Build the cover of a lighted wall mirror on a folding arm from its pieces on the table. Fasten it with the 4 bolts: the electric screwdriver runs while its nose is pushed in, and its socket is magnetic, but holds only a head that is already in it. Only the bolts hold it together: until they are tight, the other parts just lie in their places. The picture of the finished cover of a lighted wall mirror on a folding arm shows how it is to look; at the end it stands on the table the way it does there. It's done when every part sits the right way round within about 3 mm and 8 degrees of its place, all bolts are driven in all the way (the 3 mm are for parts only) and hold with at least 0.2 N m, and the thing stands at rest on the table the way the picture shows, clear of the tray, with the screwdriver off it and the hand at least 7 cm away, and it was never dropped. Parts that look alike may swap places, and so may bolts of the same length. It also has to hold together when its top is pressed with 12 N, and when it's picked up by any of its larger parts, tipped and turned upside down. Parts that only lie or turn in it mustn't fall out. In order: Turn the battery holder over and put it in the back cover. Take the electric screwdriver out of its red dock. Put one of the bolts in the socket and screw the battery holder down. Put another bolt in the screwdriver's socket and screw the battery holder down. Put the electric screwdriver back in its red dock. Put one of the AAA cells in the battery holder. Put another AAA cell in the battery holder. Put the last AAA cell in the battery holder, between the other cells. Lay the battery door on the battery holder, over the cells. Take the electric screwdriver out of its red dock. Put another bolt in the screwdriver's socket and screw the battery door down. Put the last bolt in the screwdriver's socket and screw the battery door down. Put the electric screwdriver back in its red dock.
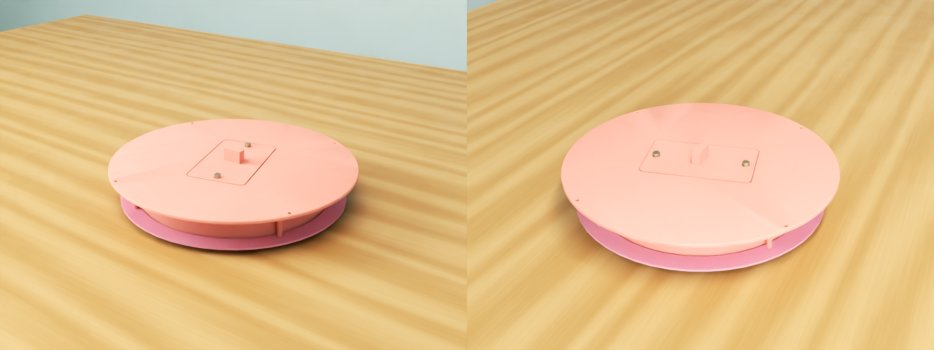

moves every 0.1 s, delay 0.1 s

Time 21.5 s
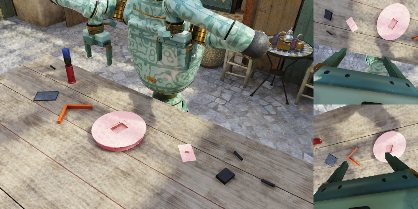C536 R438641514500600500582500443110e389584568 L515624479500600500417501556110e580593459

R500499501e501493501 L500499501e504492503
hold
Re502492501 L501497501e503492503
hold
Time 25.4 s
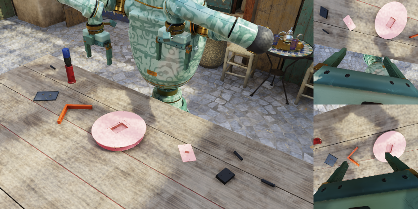C536 R438641514500600500582500443110e389581568 L514624480497600504417495556110e582591460

L493503511509498506500
L492502512511496507500e509505503
Re499503499 L491500514513495509500e511505504
L488497516515494510500e512505504
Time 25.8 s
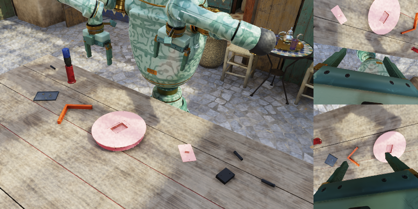C536 R438641514500600500582500443110e390580569 L511626484487598518416480551110e585593461

L486495518517493511500
L484490519519491512500e514507506
L483486520522488513500
L482481519525485513500e517506508
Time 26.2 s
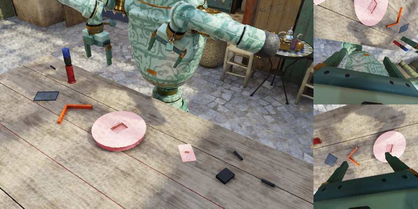C536 R438640513500600500582500443110e389581569 L504623492468586539417455532110e590596462

L479476513527483513500
L476469506530480513500e517508509
L477463500532478513500
L480459493534475513500
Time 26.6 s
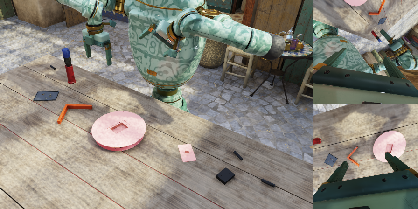C536 R438641513500600500582500443110e389581568 L495612497441557557425436487110e596599466

L481458480537472513500
L482459465539470512500
L487461452541468510500
L495467440542467509500
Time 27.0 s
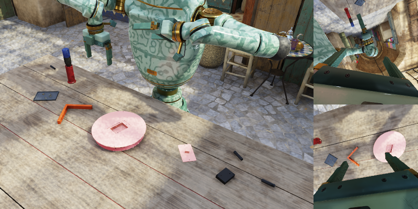C536 R438641514500600500582500443110e389581568 L487595486412515545454449427110e604602471

L504477430543465509500
L513489421544463508500
L523502416544462507500
L535515416544461506500
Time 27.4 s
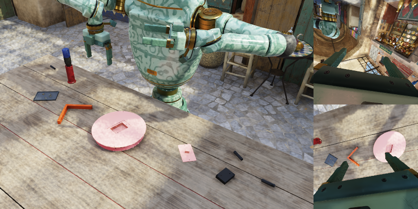C536 R438641514500600500582500443110e389581568 L490587456401489494505505400110e612603478

L548526420542460505500
L563532426538458504500e517498522
L577535438532457503500
L588537450529457501500e518496528
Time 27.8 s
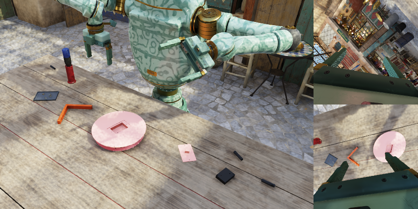C536 R438641514500600500582500443110e389581568 L513599423423503436553559439110e619602487

L594537466528458501500
R501500501 L596538482526459500500e514493527
L594539496525460498500
L590537508524462498500e510494524
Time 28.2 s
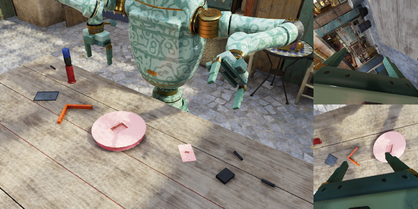C536 R438640514500600500582500443110e389581568 L557616411478538410569571513110e628598502

L578541513526464503500
L549550504529465514500
L517558493529467522500
L498560490527468525500
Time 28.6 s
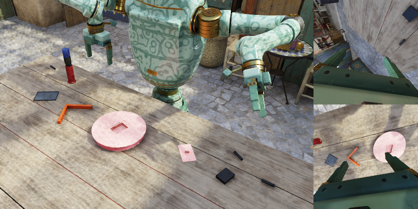C536 R438640514500600500582500443110e389581568 L579634413508567426541565564110e628597504

L490556495524469522500
L488550502522470519500
L487545506521472516500
L486540507519474512500
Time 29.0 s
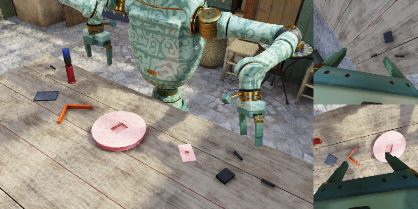C536 R438641514500600500582500443110e389581568 L576658411508591459486542590110e620601488

L485535508517476509500
L486530509515479508500
L488525510513482506500
L490520509511485504500
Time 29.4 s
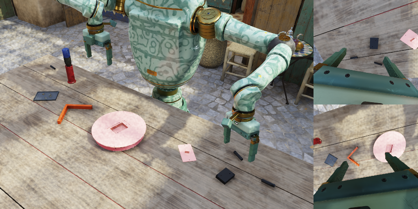C536 R438641514500600500582500443110e389581568 L570673414504599485451515586110e613607479

L491515507509488503500
L493511506507491502500
L495507505504494502500
L498504503502497501500
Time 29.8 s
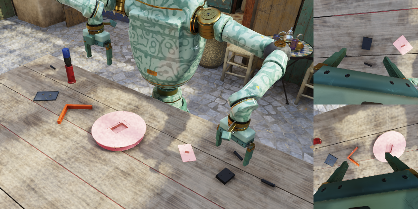C536 R438641514500600500582500443110e389581568 L566680417502600498437502578110e608610475

hold
hold
L500499500
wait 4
L500501500500500500493
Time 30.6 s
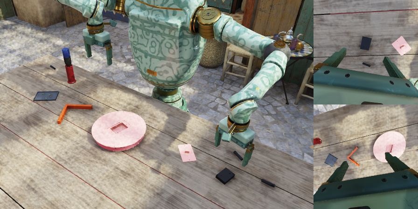C536 R438641514500600500582500443110e389581568 L566680417501600499436501577110e608611474

L500506501
L500513501500500500479
L500523500
L500531499500500500484
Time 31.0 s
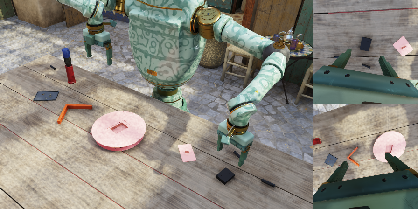C536 R438641514500600500582500443110e389581568 L565686417501600499436501577083e607613474

L500534500
L500530501
L500520501
L500511501
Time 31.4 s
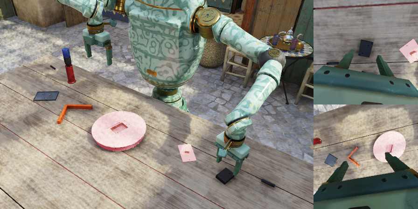C536 R438641514500600500582500443110e389581568 L565699417501600500436501577066e604617472

L501504501
hold
hold
hold
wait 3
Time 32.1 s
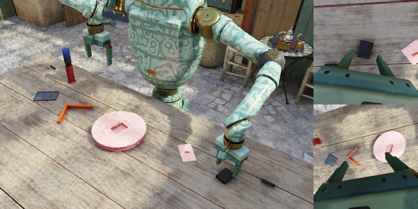C536 R438641514500600500582500443110e389581568 L566700417501600499436501577066e604618472

hold
L500500500
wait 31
L500499500500500500494
L500502500
L500508499499499501495
L500513499
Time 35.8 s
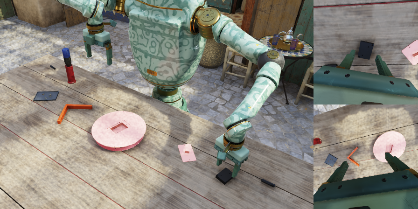C536 R438641514500600500582500443110e389581568 L565701417501600499436501577056e603618472

L500515499
L500514499
L500511500
L500507500
